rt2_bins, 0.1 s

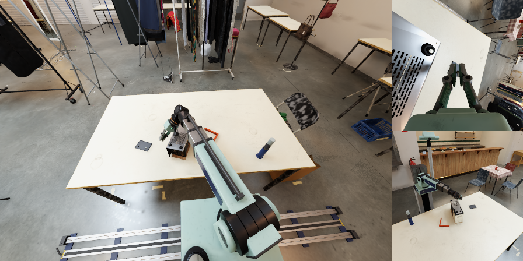R 547 344 952, -31 64 -71, -18 69 70, 6. Base. Camera 30 163 1658, 62 -5 -78, -9 -100 0

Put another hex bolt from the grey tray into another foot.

0 125 121 132 131 144 115 254 128 128 128
